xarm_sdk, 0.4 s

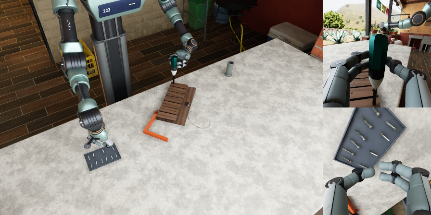R 529 -346 50, -20 10 -97, -83 -54 12, 6, tips 0 -12 129, 12 11 131, -12 11 130. L 327 197 165, 49 -87 5, -87 -49 1, 27, tips 0 23 145, 12 -21 146, -12 -21 146. Base. Camera 1252 -496 964, -59 39 -70, 55 84 0
right.set_servo_cartesian([529.0, -345.9, 49.6, 173.0, 10.9, -58.6])
right.set_gripper_position(40)
right.move_thumb(0.0, -12.2, 129.3)
right.move_index(11.5, 10.9, 130.8)
right.move_middle(-11.5, 10.8, 130.5)
left.set_servo_cartesian([326.6, 197.4, 165.0, 12.8, -86.8, 106.8])
left.set_gripper_position(181)
left.move_thumb(0.0, 23.3, 144.8)
left.move_index(11.5, -20.6, 146.4)
left.move_middle(-11.5, -20.9, 145.6)
base.move(0.0, 0.0, 0.0)

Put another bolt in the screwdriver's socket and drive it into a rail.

right.set_servo_cartesian([529.4, -345.6, 49.5, 173.0, 10.9, -58.6])
right.set_gripper_position(39)
right.move_thumb(0.0, -12.3, 129.4)
right.move_index(11.5, 11.0, 130.7)
right.move_middle(-11.5, 11.4, 130.8)
left.set_servo_cartesian([326.7, 198.0, 160.0, 16.8, -87.2, 102.8])
left.set_gripper_position(81)
left.move_thumb(0.0, -3.1, 133.6)
left.move_index(11.5, 1.5, 138.2)
left.move_middle(-11.5, -0.7, 138.1)
